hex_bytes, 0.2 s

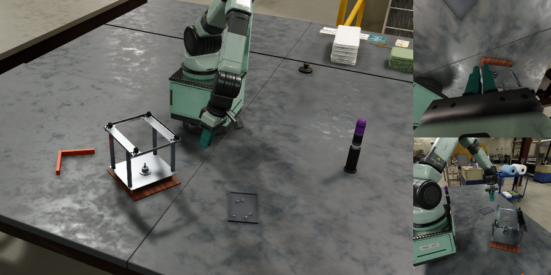R 30 821 1296, -24 97 7, -51 -7 -85, 10. Camera 1026, 2 53 85, 100 -4 0

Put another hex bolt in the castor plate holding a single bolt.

9E385090F7E97B8768E3F
